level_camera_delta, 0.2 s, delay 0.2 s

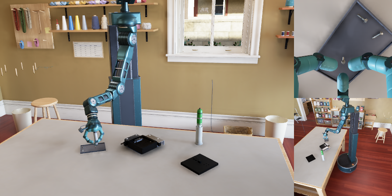R -330 757 1492, 0 100 0, -34 0 94, 19, tips 0 -18 136, 16 9 136, -15 9 136. Base. Camera 1548, -1 30 95, 100 3 0

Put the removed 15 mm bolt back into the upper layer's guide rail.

R500505500500500501499t500502500i499500500m501500500 B500500500
